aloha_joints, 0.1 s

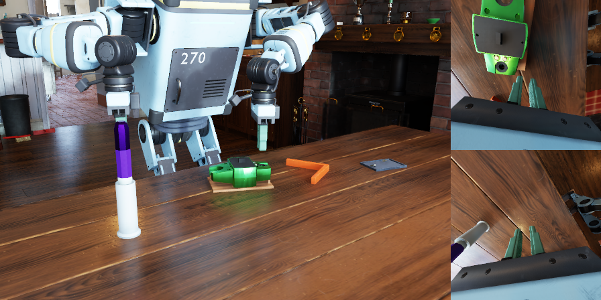R joints 86 77 -72 111 -97 85 -32, 417 -429 153, 0 0 -100, -90 43 0, 17. L joints 117 0 -119 85 98 -62 142, 457 -37 91, 0 0 -100, -88 48 0, 15. Torso joints 447. Base. Camera 1346 -773 405, -79 54 -28, 57 82 0
[2.038, 0.008, -2.073, 1.475, 1.719, -1.083, 2.473, 0.14, 1.506, 1.352, -1.256, 1.934, -1.700, 1.489, -0.558, 0.15, 0.447, 0.000, 0.000, 0.000]

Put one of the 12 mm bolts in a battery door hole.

[2.045, 0.118, -2.094, 1.524, 1.702, -1.067, 2.455, 0.14, 1.507, 1.352, -1.256, 1.934, -1.700, 1.490, -0.558, 0.15, 0.447, 0.000, 0.000, 0.000]
